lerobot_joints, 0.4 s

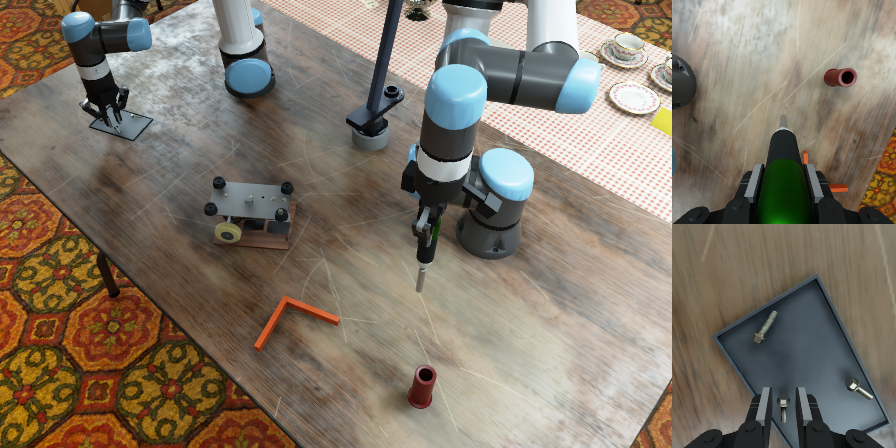R joints -37 5 137 143 90 -118, 448 -542 800, 1 0 -100, -99 17 -1, 19. L joints -29 -28 111 84 90 -103, 381 441 1102, 0 0 -100, 96 27 0, 31. Camera 925 739 1859, -46 -43 -78, -68 73 0
{"right_j1.pos": -37.3, "right_j2.pos": 5.0, "right_j3.pos": 136.9, "right_j4.pos": 143.3, "right_j5.pos": 89.8, "right_j6.pos": -117.7, "right_grip.pos": 22, "left_j1.pos": -28.7, "left_j2.pos": -27.7, "left_j3.pos": 111.5, "left_j4.pos": 83.8, "left_j5.pos": 89.9, "left_j6.pos": -103.2, "left_grip.pos": 36}

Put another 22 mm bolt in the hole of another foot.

{"right_j1.pos": -37.3, "right_j2.pos": 6.6, "right_j3.pos": 137.5, "right_j4.pos": 145.5, "right_j5.pos": 89.8, "right_j6.pos": -117.7, "right_grip.pos": 22, "left_j1.pos": -28.5, "left_j2.pos": -27.7, "left_j3.pos": 111.4, "left_j4.pos": 83.8, "left_j5.pos": 90.0, "left_j6.pos": -103.0, "left_grip.pos": 1}
